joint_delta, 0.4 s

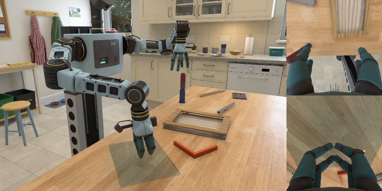R joints 72 47 -80 69 -97 77 60, 579 -318 78, 7 9 -99, -78 63 0, 1, tips 19 -9 130, 19 8 130, -19 5 130, -19 -5 130. L joints 73 61 -51 113 92 -115 140, 425 269 287, 0 0 -100, 0 -100 0, 112, tips 19 66 131, 19 -66 131, -19 -66 131, -19 66 131. Torso joints 677. Base. Camera 966 -881 485, -55 79 -28, 82 57 -1

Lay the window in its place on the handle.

R504501500505498506504499t500528482i500461467m500462466r500538466 L499503501503501501500500 B491500594
